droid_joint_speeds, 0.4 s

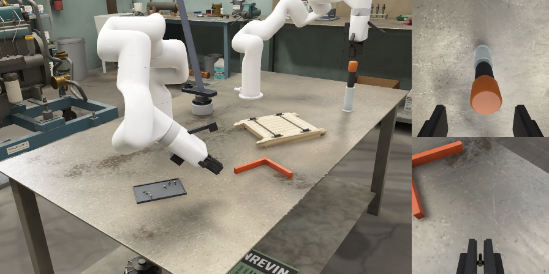R joints -51 43 -3 102 -120 -62 39, 483 -538 88, 53 52 -67, 70 -72 0, 6. L joints 106 -58 -75 100 -56 97 -149, 556 384 271, 0 0 -100, -2 -100 0, 62. Camera 1088 -1303 596, -58 71 -39, 78 62 -3

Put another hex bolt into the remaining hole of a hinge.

[0.88, 0.17, -0.20, -0.89, -0.64, -0.18, 0.76, 1.00, 0.00, 0.00, 0.00, 0.00, 0.00, 0.00, 0.00, 0.30]
